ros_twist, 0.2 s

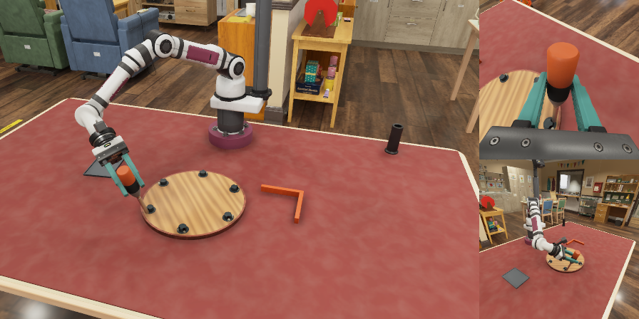R 553 -95 142, 47 71 -52, 70 -66 -27, 34. Camera 1225 368 724, -81 -22 -54, -27 96 1

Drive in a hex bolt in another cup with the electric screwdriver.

twist: {linear: {x: 0.033, y: -0.009, z: -0.011}, angular: {x: 0.01, y: 0.28, z: 0.04}}
gripper: {position: 0.025}
